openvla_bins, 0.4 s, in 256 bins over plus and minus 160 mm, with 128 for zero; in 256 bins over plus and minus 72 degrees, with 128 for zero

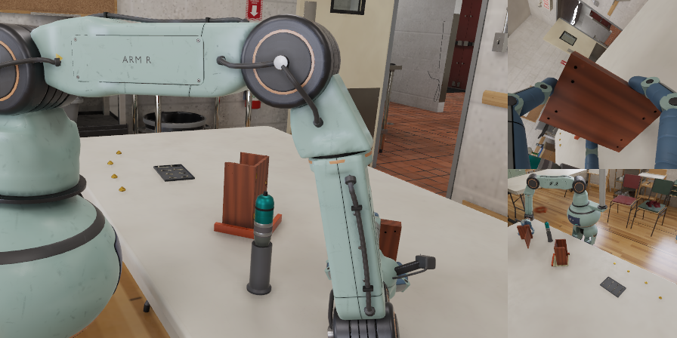R 201 138 848, 24 -27 93, -5 95 29, 100, tips 0 -55 147, 51 29 147, -53 30 147. Base. Camera 494, 6 -95 -29

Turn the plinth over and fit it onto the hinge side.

131 61 107 128 128 128 153 128 127 129 128 128 128 128 128 128 128 128 128
